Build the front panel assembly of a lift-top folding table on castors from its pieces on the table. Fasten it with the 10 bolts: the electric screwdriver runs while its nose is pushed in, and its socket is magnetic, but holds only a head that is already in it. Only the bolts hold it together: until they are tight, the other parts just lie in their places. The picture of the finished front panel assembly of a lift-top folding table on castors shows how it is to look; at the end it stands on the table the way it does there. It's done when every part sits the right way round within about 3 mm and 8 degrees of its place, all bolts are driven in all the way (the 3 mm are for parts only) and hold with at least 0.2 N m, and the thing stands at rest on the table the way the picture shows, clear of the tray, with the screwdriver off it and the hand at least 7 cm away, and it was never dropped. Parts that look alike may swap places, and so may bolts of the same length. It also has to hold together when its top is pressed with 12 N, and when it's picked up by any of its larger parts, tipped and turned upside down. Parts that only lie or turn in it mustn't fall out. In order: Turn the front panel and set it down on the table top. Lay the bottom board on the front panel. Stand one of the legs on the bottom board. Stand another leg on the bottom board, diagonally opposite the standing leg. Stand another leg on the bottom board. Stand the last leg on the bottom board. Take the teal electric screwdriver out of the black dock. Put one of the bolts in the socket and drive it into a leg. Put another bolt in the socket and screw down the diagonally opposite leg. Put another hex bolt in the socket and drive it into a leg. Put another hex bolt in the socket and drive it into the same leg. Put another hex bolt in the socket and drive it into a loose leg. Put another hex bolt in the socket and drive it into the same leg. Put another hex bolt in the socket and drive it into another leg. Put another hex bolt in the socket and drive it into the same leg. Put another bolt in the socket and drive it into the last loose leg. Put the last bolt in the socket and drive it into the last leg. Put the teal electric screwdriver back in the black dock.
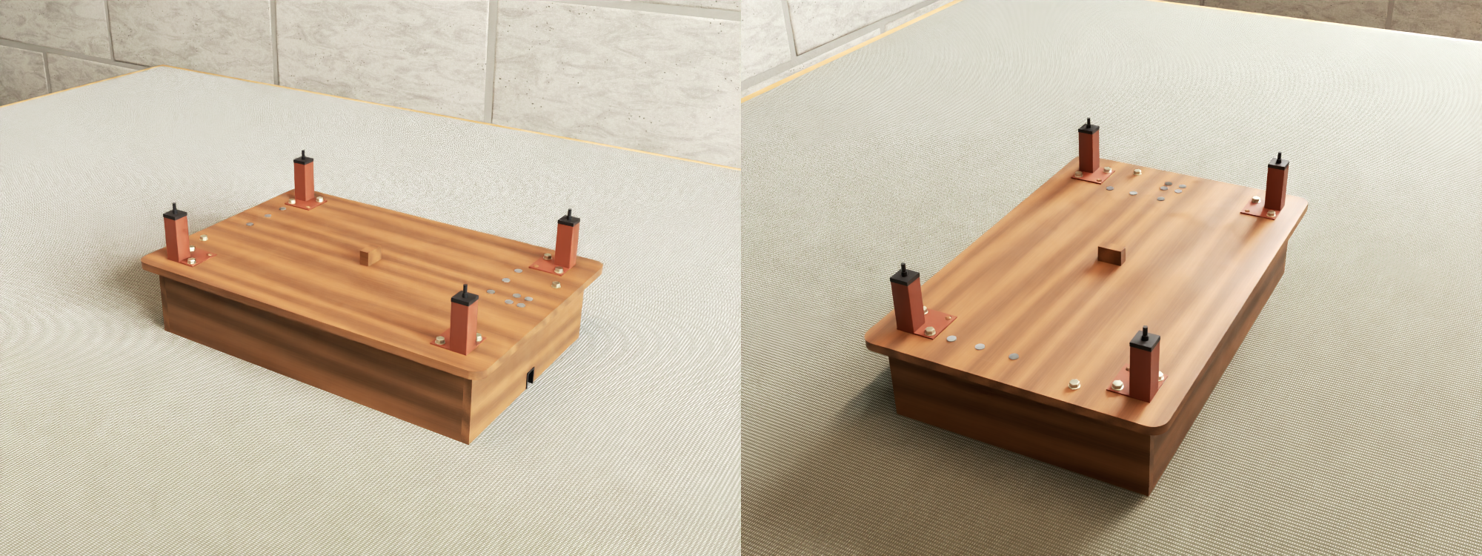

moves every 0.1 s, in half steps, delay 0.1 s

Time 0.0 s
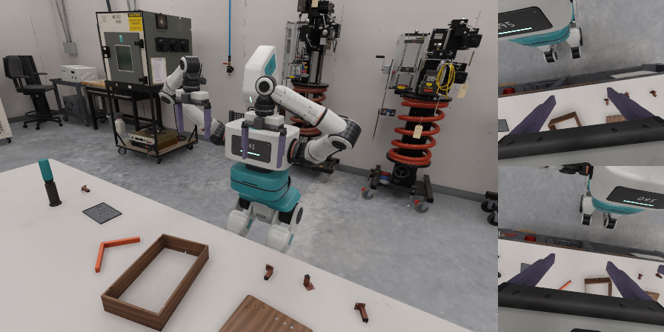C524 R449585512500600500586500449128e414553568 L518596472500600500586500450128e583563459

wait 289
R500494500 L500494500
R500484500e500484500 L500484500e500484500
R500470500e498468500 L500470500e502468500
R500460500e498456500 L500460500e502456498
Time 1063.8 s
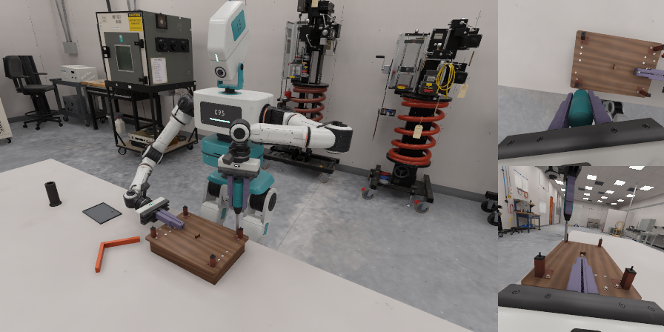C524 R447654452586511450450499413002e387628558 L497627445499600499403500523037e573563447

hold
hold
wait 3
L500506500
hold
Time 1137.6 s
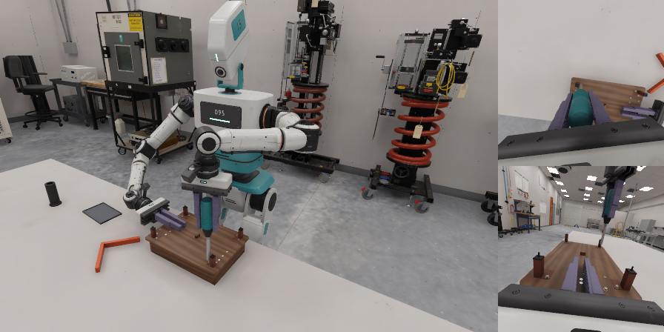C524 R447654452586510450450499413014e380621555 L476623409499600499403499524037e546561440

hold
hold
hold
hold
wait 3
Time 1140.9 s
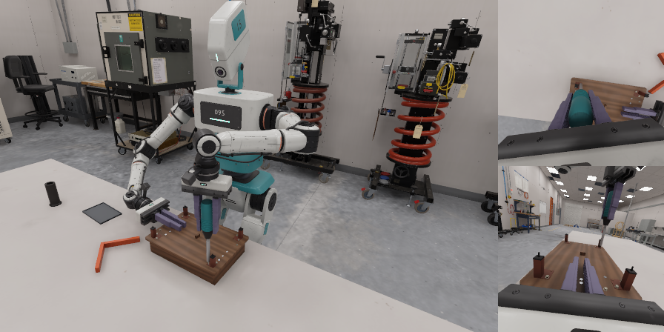C524 R447654452586510450450499413014e380621555 L476625409499600499403499523037e546562440

hold
hold
L498498496498500500500
hold
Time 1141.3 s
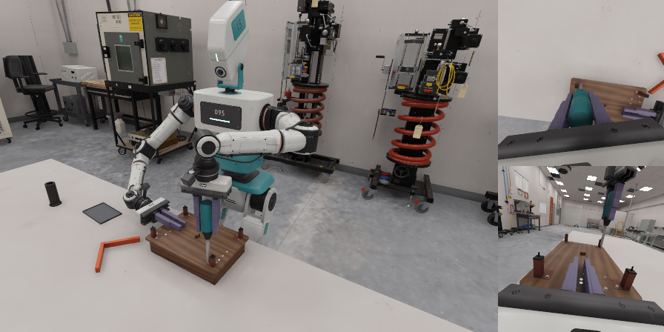C524 R447654452586510450450499413014e380621555 L476625408499600500403499524037e545562440

hold
hold
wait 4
L500500498
L500502500
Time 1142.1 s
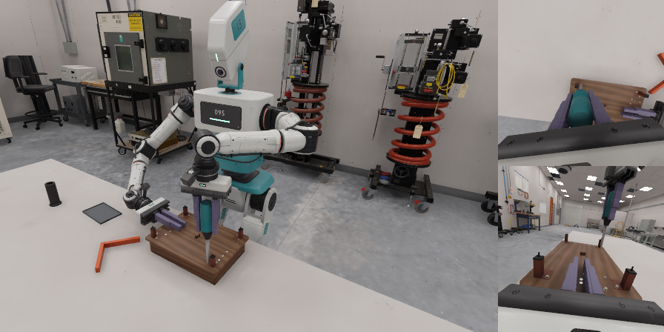C524 R447654452586510450450499413014e380621555 L476625408499600500403499524037e545562440

L500504500
L500506500
L500508498
L500508498
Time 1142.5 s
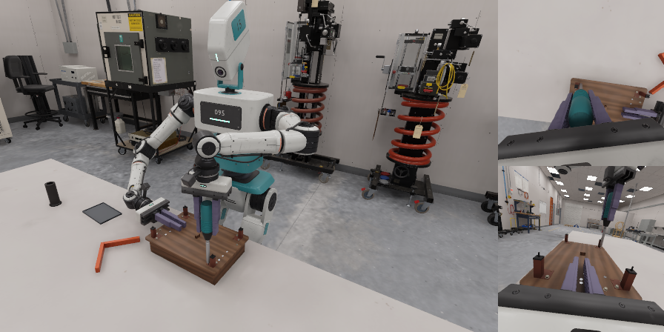C524 R447654452586510450450499413014e380621555 L476626409499600499403499524037e546562440

hold
L500504498
hold
hold
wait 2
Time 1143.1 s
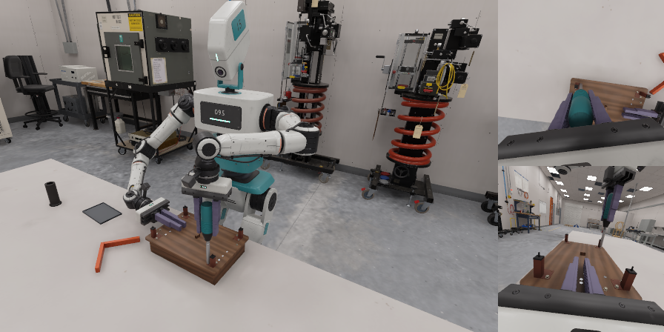C524 R447654452586510450450499413014e380621555 L476627409499600499403499524037e546563440

hold
L500506498
L498506496
L498506496
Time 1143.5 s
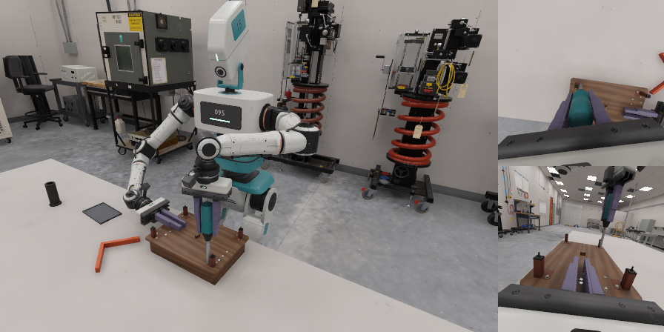C524 R447654452586510450450499413014e380621555 L476627409499600499403499524037e546563440

hold
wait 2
L500506498
hold
hold
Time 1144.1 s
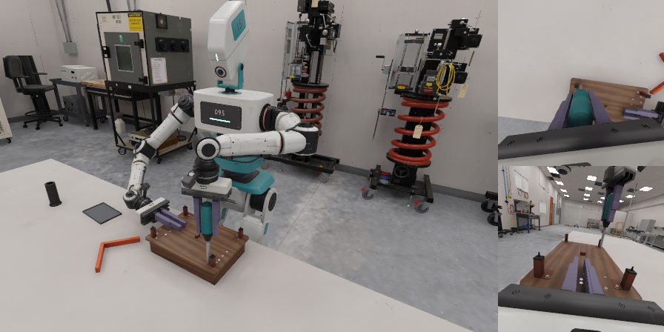C524 R447654452586510450450499413014e380621555 L476627409499600499403499524037e545563440

L498508496
hold
L500506496
hold
